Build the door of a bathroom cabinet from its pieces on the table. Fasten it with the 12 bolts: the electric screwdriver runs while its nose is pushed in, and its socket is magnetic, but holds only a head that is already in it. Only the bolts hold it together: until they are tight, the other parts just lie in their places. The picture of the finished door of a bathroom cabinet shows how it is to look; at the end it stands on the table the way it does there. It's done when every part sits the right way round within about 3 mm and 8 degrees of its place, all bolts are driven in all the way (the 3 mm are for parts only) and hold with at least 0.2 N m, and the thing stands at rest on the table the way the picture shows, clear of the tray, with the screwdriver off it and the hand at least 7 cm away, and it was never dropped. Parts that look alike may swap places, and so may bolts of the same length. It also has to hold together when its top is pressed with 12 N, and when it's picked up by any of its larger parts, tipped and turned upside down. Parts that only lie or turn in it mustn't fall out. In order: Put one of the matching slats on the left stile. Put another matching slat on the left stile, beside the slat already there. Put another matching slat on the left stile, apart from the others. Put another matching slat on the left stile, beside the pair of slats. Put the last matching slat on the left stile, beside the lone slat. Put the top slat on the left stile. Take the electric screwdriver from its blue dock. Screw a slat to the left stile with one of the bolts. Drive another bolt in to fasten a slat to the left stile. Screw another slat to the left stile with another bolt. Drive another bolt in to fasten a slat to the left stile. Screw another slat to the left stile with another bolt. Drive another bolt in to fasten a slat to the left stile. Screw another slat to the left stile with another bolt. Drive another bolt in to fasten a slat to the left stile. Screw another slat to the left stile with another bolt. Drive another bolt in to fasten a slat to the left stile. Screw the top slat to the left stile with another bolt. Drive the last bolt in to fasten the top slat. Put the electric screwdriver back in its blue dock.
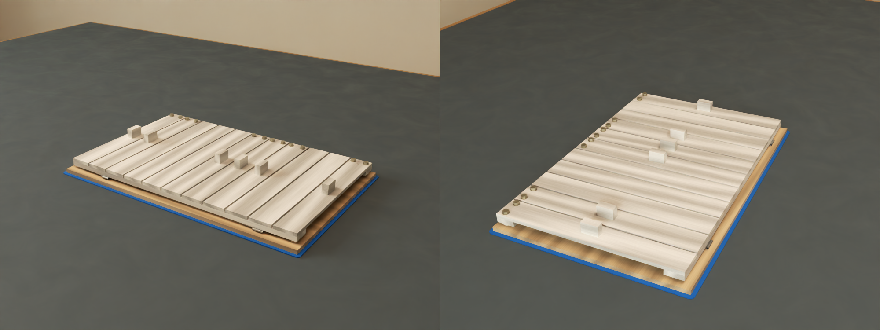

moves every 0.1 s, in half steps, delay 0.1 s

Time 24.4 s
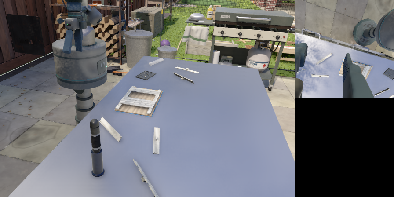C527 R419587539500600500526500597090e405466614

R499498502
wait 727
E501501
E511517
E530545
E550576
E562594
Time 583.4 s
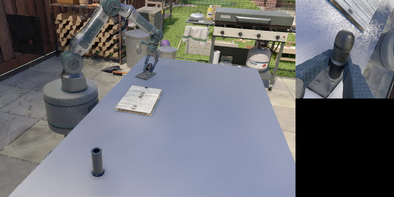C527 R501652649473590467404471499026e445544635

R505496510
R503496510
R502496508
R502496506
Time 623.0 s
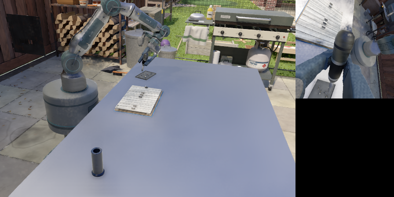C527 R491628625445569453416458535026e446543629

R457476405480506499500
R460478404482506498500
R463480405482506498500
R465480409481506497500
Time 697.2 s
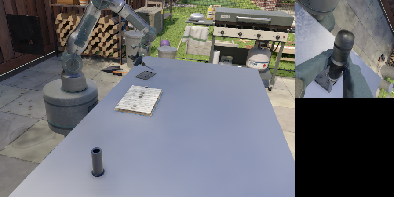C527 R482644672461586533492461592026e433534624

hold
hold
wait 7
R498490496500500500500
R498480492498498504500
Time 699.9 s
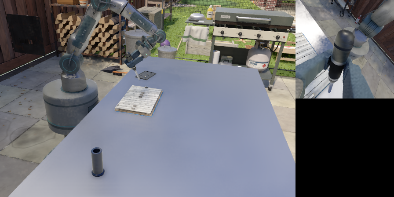C527 R470622600424563484463478590026e437535609

R476484392485480512500
R476486396483480511500
R475488403481480512500
R476492406481478512500
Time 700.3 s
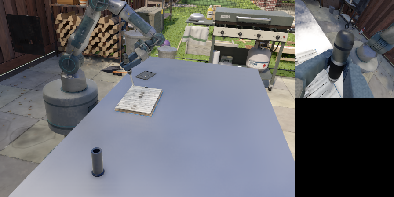C527 R465620578422554468454484587026e436534605

R478494405481478511500
R478494405480478511500
R480494409479476509500
R478498417477474510500
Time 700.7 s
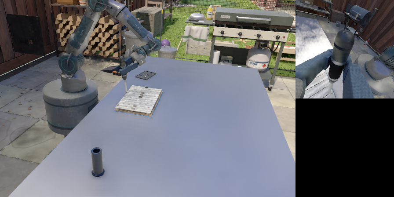C527 R461619559424542451443491581026e436534602

R480504435478476508500
R485510456481480507500
R493512475486484504500
R497514492492490503500
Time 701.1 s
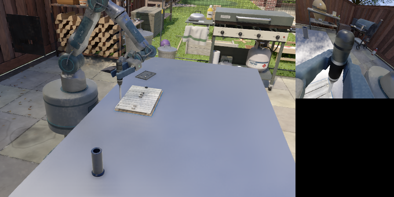C527 R458620547430529435431499573026e436535600

R499510499496494501500
hold
hold
hold
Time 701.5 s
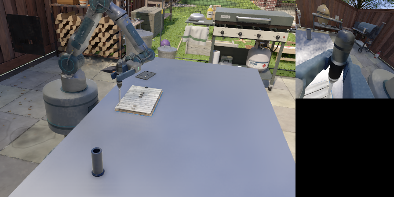C527 R458622546432526431429500570026e438536600

hold
R499498501
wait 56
R497500500
R497506500
R497506500
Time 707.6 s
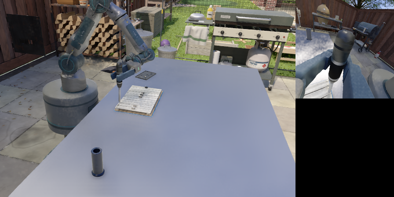C527 R458623546432526431429500570026e438536600

hold
R497498500
hold
hold
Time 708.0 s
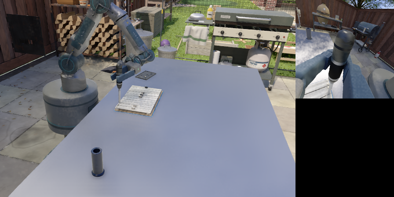C527 R458624546432526431429500570026e439536600

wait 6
R499500501
R499502501
R499504501
R497506500
R497506500
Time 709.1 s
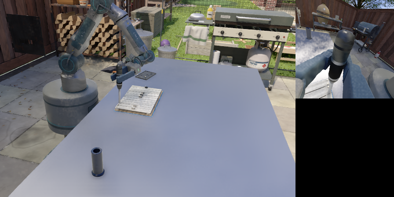C527 R458625546432526431429500570026e440537600

R497508500
hold
R497506500
hold
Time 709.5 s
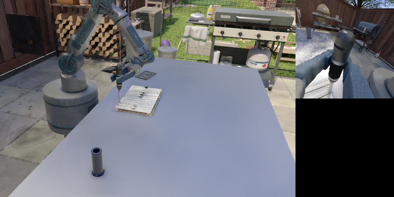C527 R458626546432526431429501570026e440537600

R499504501
R500502500
hold
hold
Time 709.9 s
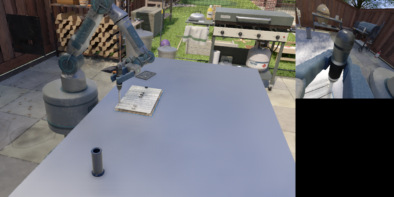C527 R458626546432526431429501570026e440537600

R500504500
hold
R500506500
hold
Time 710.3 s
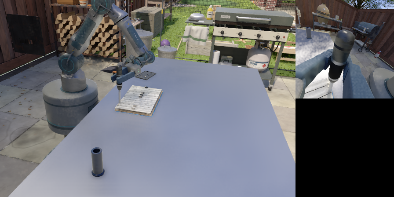C527 R458626546432526431429500570026e441537600

hold
hold
hold
hold
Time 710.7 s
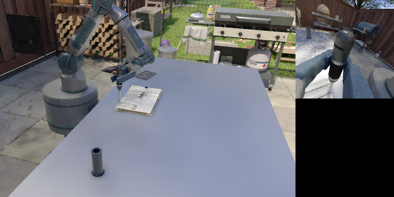C527 R458626546432526431429500570026e441538600

hold
R499504499
hold
hold
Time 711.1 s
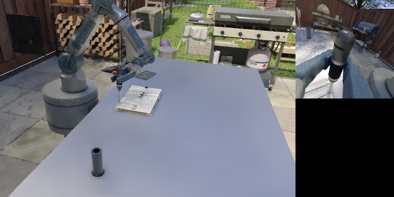C527 R458626546432526431429500570026e441538600

R497504500
hold
R497504500
R497504500
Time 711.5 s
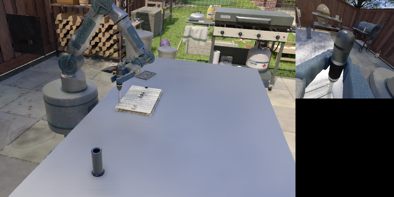C527 R458626546432526431429500570026e441537600

hold
hold
hold
hold
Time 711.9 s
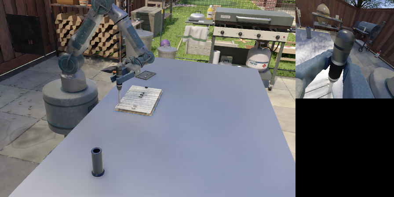C527 R458627546432526431429501570026e441537600

hold
R497504500
hold
hold
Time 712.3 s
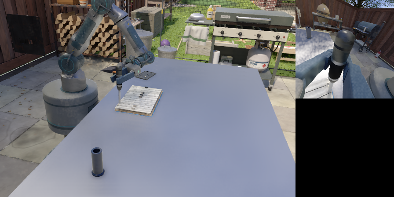C527 R458627546432526431429501570026e441537600

R500504500
hold
hold
hold
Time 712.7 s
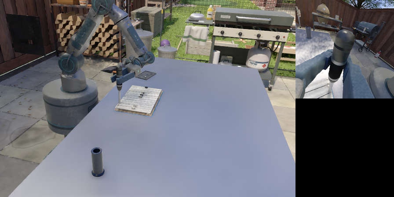C527 R458627546432526431429501570026e441538600

hold
hold
hold
hold
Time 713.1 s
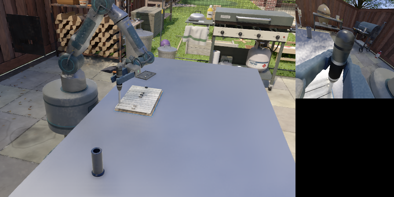C527 R458627546433526431428501570026e441538600

hold
hold
hold
hold
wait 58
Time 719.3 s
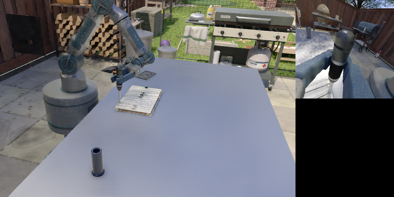C527 R458627546432526431429501570026e441538600

hold
R497498500
R497492500
R497490500
R499488501
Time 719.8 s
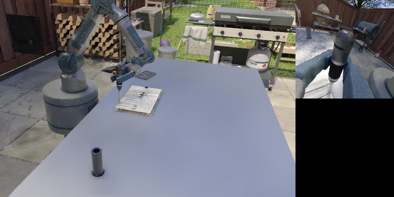C527 R458626546432526431429501570026e440537600

R499484501
R497480500
R497478500
R499476501
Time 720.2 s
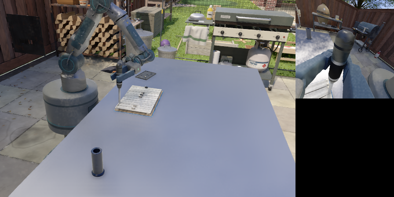C527 R458623546432526431429500570026e439536600

R500478503500498500500
R503480503500492500500
R508482514500484500500
R515482527499476499500
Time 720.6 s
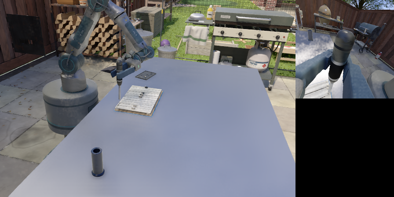C527 R458619547435526429426500568026e436535601

R524482545499470499500
R531484560500466500500
R538488574500462500500
R542492582502462499500
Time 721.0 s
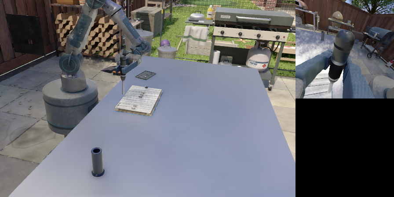C527 R464617557452526416413500549026e430532608

R543492586502464499500
R542492586502464499500
R544494592500466500500
R546496599500466500500
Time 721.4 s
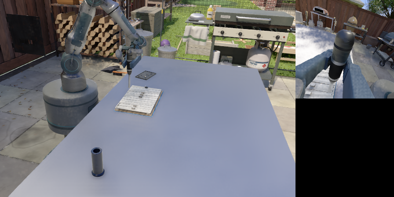C527 R473615575477526406403500524026e426530617

R547498600500466500500
R544500596502466500500
R545498594502468498500
R547496594500468498500
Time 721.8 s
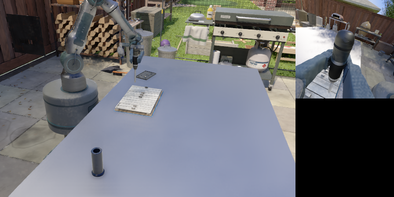C527 R483616596500526403400500500026e424531626

R548496595500468500500
R547498594500468500500
R548498595502468498500
R547500597502466500500
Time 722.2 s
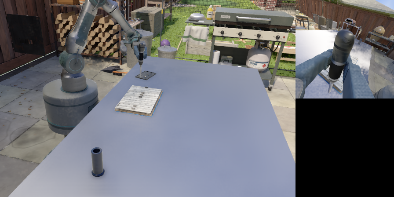C527 R493615615521526406402500478026e424533634

R548500596500466500500
R552502596500466500500
R553506596501464498500
R551508596503462499500
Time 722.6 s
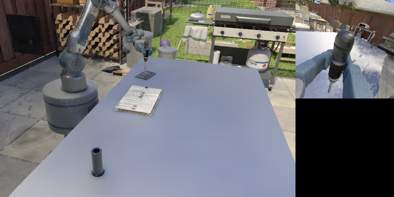C527 R503616636543526413410500456026e424535642

R547508595503462499500
R545506591500462500500
R542510583500462500500
R539514573500462500500
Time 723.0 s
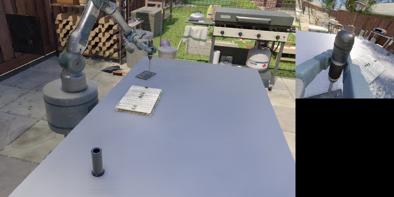C527 R513618655564526427425500434026e424538649

R530516556503468500500
R522518537503474500500
R511516519502482499500
R505514509500488500500
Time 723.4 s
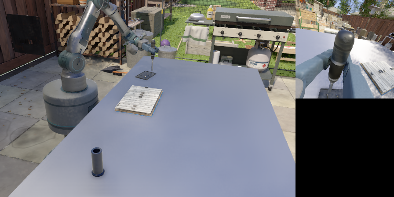C527 R519622666577526442440500420026e424539651

R500508503
hold
hold
hold
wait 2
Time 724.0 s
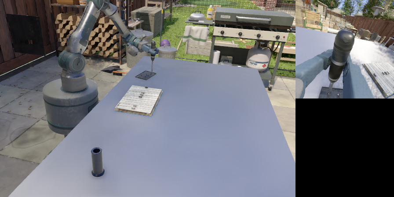C527 R519624666579526445443500418026e425540651

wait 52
R497500500
R498504501
R498508501
R497510500
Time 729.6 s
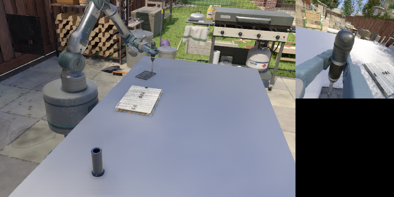C527 R519625667579526445443500418026e425540652

R496510498
R497508500
R497506500
R497504500
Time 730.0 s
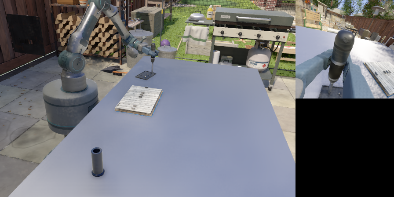C527 R519628667579526445443500418026e426541653

hold
R499500498
hold
R497498500503504500500
R494498499502508499500
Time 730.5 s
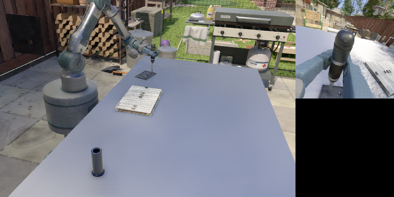C527 R519629667579526445443500418026e426542654

R493498497500514500500
R493496498500518500500
R492498499500524500500
R489498499500530500500
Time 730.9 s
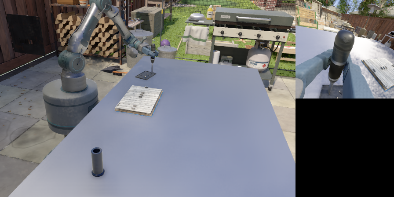C527 R518629667574527438436500423026e428544656

R487498498500532500500
R489498497501534499500
R489498498500534497500
R488498499498534499500
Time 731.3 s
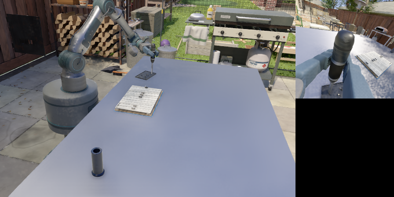C527 R516629667559527424421500439026e432549661

R488498500500530500500
R491498499500522500500
R494498499500514500500
R496496498499508497500
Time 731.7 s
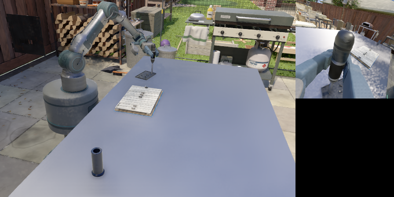C527 R514629667541527413410500457026e437556665

R499494497
R499492497
R497488497500500500500
R496486498
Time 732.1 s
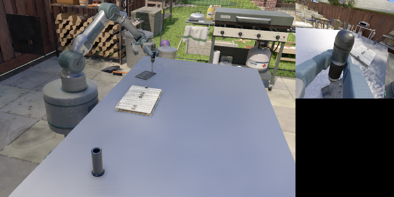C527 R514629667538526411408500460026e438557666

R496482498
R498482499
R496480498
R496484498
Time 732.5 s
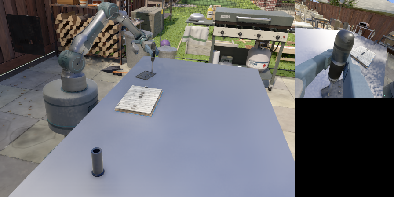C527 R514626667538526411408500460026e438556665

hold
hold
hold
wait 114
R500492496502500501500
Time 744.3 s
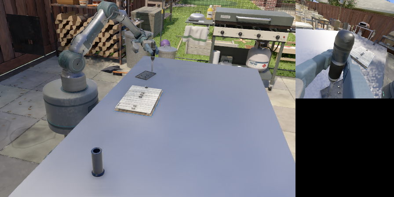C527 R514625667538526411408500460026e437555664

R503488493506500502500
R508484486509500508500
R516486478516500513500
R525492472522500519500
